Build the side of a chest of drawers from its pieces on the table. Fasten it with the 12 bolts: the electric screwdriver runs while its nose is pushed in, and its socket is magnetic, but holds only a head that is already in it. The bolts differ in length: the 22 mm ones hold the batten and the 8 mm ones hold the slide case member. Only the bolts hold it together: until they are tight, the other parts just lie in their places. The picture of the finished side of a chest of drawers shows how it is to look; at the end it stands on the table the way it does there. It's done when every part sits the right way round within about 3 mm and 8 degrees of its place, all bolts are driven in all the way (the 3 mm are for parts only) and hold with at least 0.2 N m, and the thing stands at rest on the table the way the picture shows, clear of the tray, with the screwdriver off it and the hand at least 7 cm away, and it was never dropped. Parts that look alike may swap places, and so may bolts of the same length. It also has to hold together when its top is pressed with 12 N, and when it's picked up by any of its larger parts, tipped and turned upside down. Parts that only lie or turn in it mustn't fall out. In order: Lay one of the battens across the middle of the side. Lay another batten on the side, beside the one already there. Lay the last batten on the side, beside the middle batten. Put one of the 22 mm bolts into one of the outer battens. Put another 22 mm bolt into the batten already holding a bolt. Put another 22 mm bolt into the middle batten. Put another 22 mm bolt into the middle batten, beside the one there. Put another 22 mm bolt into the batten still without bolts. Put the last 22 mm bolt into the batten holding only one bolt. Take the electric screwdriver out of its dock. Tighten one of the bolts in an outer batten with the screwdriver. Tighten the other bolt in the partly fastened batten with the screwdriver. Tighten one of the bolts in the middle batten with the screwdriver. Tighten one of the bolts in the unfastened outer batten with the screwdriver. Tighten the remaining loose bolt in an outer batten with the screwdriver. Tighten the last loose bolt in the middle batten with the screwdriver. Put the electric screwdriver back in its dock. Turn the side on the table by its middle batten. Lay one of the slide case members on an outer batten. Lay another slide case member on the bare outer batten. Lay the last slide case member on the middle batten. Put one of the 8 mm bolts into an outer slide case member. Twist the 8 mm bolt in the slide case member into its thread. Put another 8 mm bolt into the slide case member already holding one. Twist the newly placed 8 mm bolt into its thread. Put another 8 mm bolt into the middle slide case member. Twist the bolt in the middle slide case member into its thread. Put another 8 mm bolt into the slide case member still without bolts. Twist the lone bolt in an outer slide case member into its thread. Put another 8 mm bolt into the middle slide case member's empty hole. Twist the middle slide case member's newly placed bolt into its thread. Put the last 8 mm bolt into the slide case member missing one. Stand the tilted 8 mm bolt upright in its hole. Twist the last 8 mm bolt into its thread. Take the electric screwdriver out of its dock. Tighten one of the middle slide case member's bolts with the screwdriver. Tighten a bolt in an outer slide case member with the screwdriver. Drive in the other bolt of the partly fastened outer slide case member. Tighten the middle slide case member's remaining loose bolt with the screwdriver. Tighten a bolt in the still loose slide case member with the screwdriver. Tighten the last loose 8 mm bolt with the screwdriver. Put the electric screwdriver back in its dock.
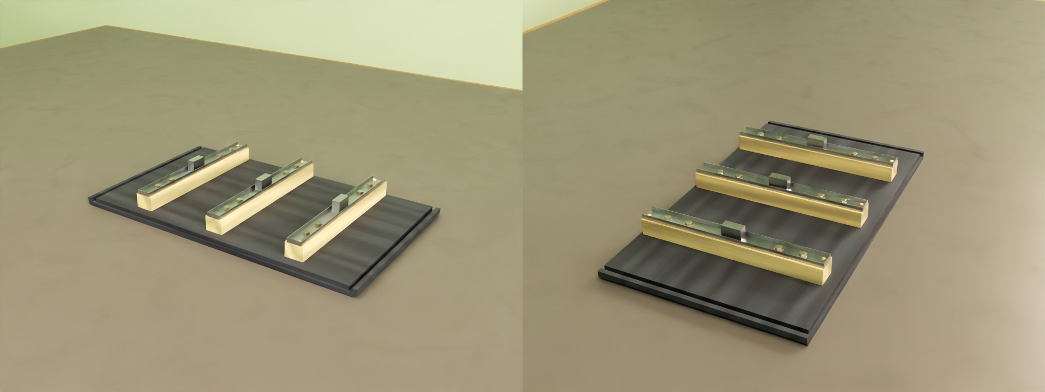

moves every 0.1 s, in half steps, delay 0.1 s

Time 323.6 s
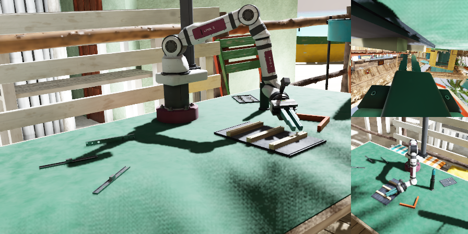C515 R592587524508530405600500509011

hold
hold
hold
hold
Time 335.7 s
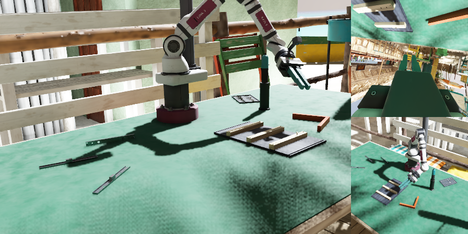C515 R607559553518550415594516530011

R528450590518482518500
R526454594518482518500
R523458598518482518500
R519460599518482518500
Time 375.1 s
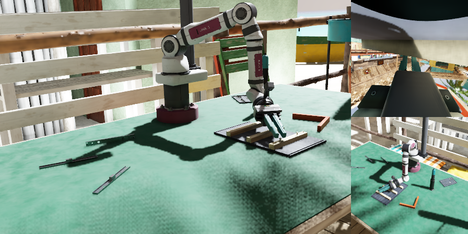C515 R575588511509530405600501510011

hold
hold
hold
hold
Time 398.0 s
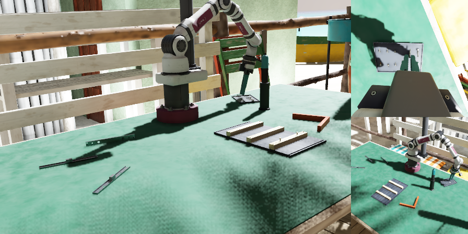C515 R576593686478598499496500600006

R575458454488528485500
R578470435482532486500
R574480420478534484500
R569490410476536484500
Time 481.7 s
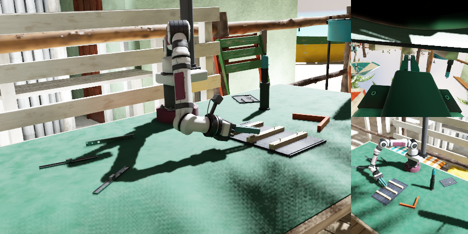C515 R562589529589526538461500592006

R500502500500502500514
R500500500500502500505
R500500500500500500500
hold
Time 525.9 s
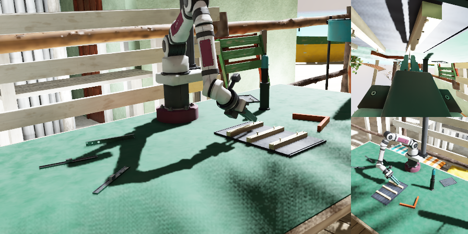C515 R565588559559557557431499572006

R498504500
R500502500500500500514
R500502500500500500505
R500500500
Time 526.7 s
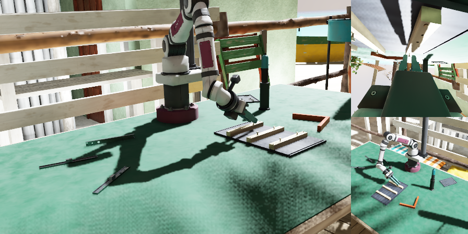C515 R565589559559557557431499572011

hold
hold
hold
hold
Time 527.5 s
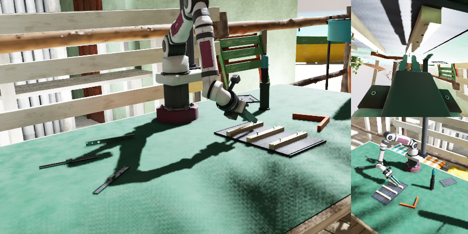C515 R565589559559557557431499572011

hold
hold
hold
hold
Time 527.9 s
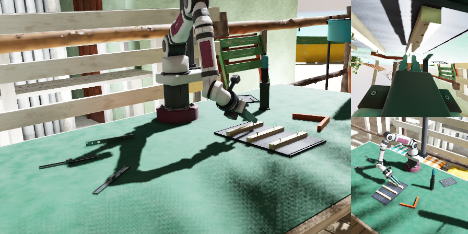C515 R565589559559557557431499572011

hold
hold
hold
hold
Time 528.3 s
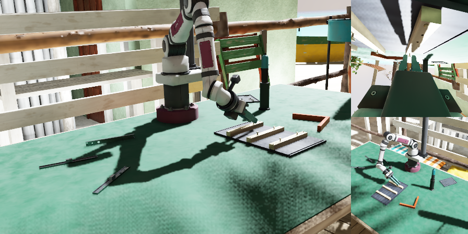C515 R565589559559557557431499572011

hold
hold
hold
hold
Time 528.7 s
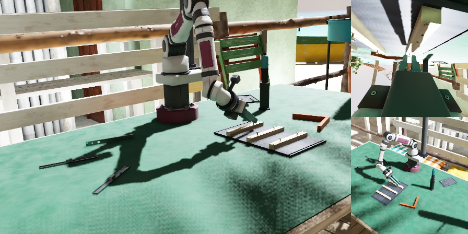C515 R565589559559557557431499572011

hold
hold
hold
hold
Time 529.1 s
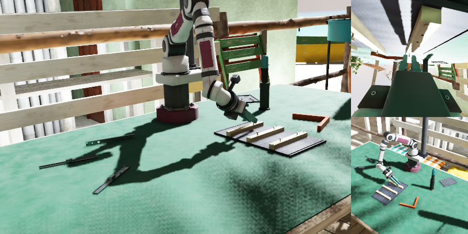C515 R565589559559557557431499572011

hold
hold
hold
hold
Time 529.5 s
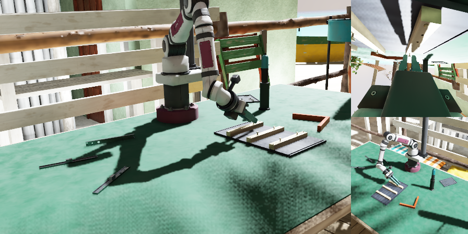C515 R565589559559557557431499572011

hold
hold
hold
hold
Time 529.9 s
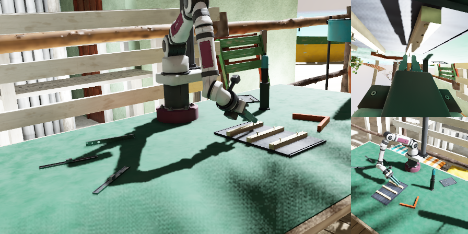C515 R565589559559557557431499572011

hold
hold
hold
hold
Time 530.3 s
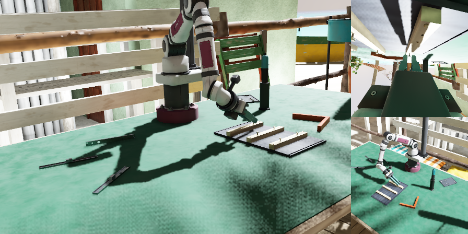C515 R565589559559557557431499572011

hold
hold
hold
hold
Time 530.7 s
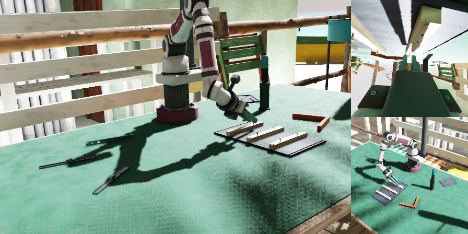C515 R565589559559557557431499572011

hold
hold
hold
hold
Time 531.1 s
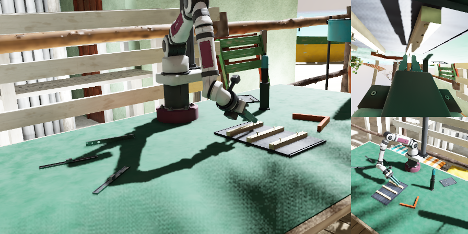C515 R565589559559557557431499572011

hold
hold
hold
hold
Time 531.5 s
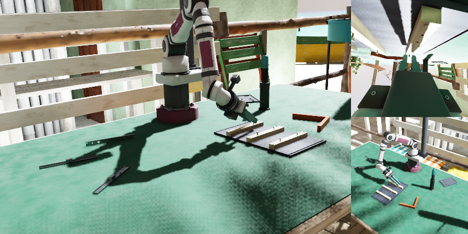C515 R565589559559557557431499572011

hold
hold
hold
hold
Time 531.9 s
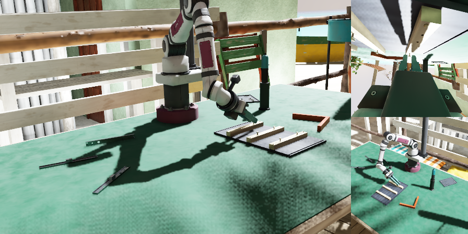C515 R565589559559557557431499572011

hold
hold
hold
hold
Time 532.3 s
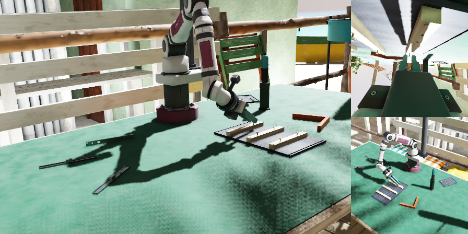C515 R565589559559557557431499572011

hold
hold
hold
hold
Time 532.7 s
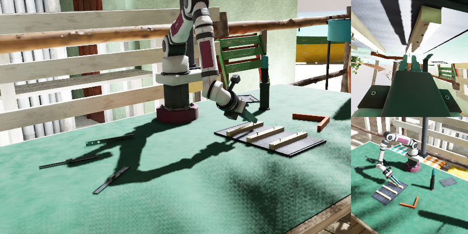C515 R565589559559557557431499572011

hold
hold
hold
hold
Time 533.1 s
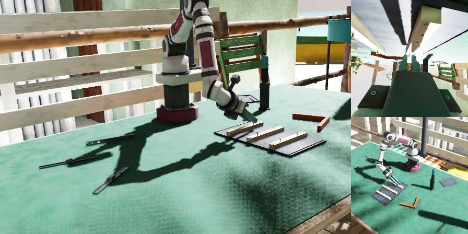C515 R565589559559557557431499572011

hold
hold
hold
hold
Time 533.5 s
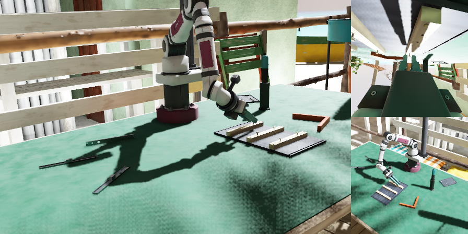C515 R565589559559557557431499572011

hold
hold
hold
hold
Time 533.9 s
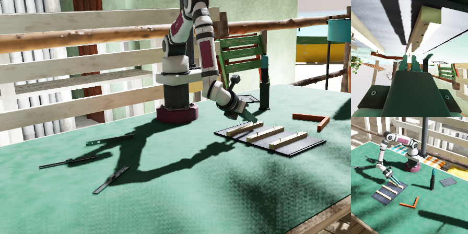C515 R565589559559557557431499572011

hold
hold
hold
hold
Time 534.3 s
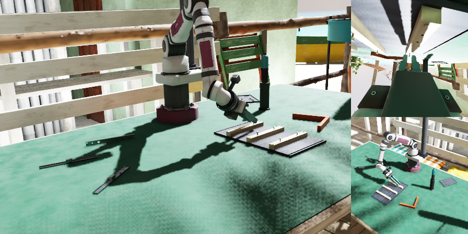C515 R565589559559557557431499572011

hold
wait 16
R500498500
R502484502
R508470503496496500500
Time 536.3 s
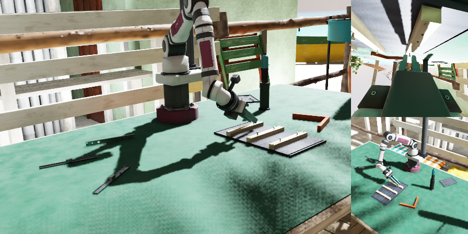C515 R565589559559557557431499572011

R529464509488484501500
R554468518480472502500
R575480526474460501500
R588492533470452501500
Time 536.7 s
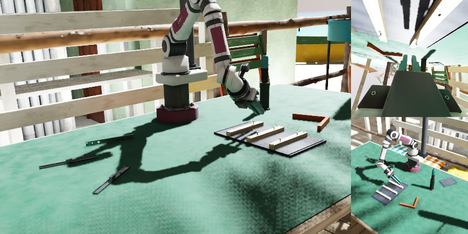C515 R573582562550564558421506561011

R593498542470450501500
R594500550472452499500
R591500559474456497500
R585498565473458495500
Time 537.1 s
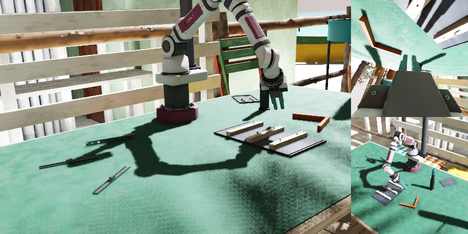C515 R592582571527577557405514526011

R580498572475460493500
R575500576477462492500
R565500584477464494500
R558498588477466492500
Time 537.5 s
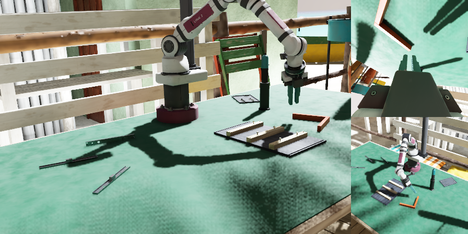C515 R608582586514587548402519494011

R552498593481466492500
R548500595481466492500
R541500598483468492500
R531498601485468492500
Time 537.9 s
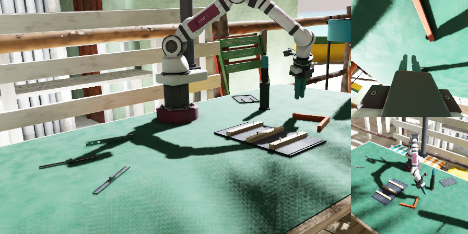C515 R619581606507593536408520466011

R521500604485468490500
R513500607485470490500
R508498610487470491500
R502496610487470491500
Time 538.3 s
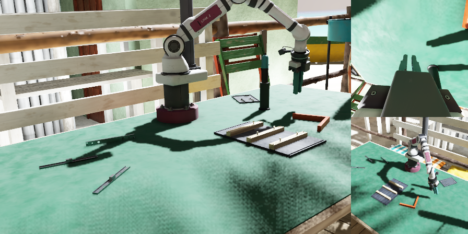C515 R623581626506596528418521446011

R492498612489470491500
R486498610491470491500
R477498607491472491500
R471496606491472491500
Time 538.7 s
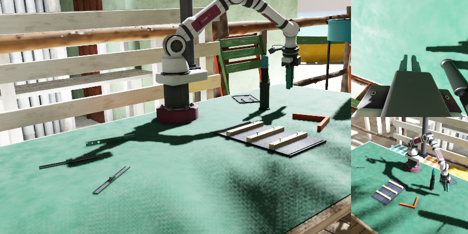C515 R621580652507598519436519426011

R461496603493472493500
R454496599493472493500
R448498598495472492500
R444500597495470492500
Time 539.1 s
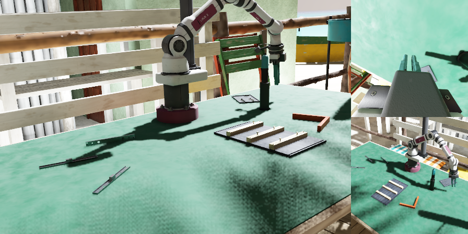C515 R613579674510599514453517413011

R440500593495470492500
R435498589495472492500
R431498586497472492500
R430500582497472492500
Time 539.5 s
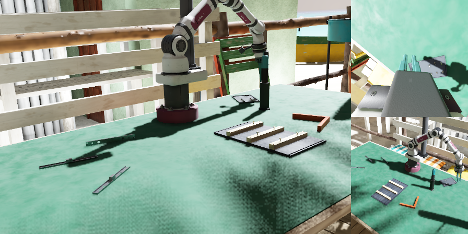C515 R600579694514598512474515405011

R427502574497472494500
R428504564499474494500
R439510535499478494500
R456520499500482496500
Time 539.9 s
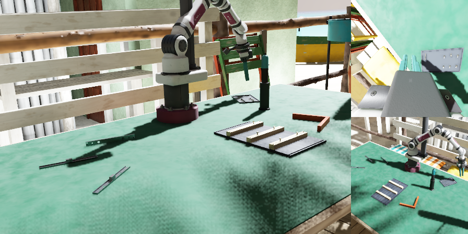C515 R585580708517598513494514401011

R482532460
R501538434500496500500
R506542429
R506544441
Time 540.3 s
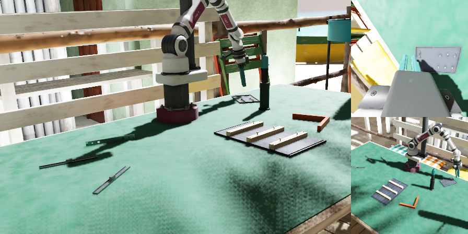C515 R581587699518597514501514401011

R503540468
R501534490498500500500
R500520500
hold
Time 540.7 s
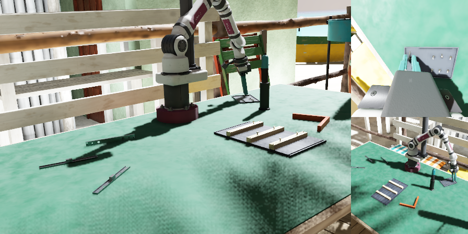C515 R582595693517598514501514401011

hold
hold
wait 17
R500502500500498500500
R502506500500496500500
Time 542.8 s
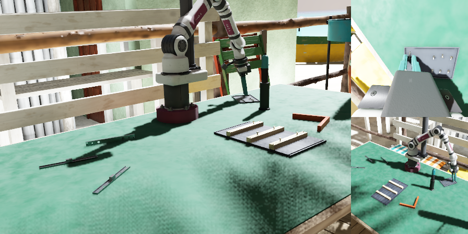C515 R582595693517598514501514401011

R502508500
R502508500
hold
hold
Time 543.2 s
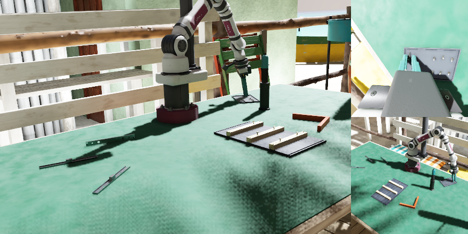C515 R582596693517598514503514401011

R500500500500500500489
hold
hold
hold
hold
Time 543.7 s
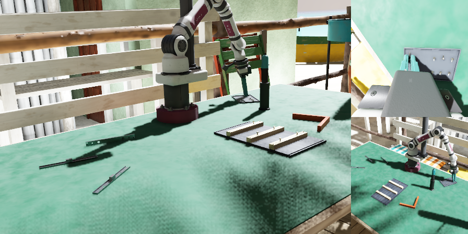C515 R582596693517598514503514401006

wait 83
R500496500
R500482500
R502464496498498502500
R510446477496496504500
R519434456493494507500
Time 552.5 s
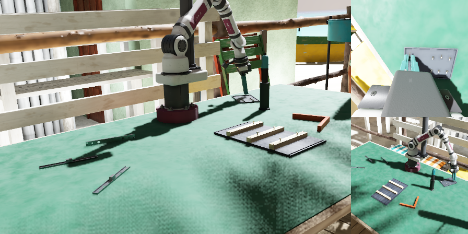C515 R582592693517598514504513401006

R528424441489490511500
R533418432487488513500
R536418426486488516500
R536422422486488516500
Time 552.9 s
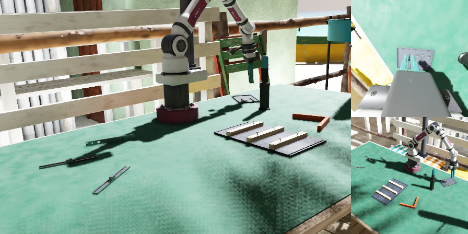C515 R587579683510599510508509401006

R534424422485488514500
R530426422485488514500
R526428421484488516500
R521428417484488516500
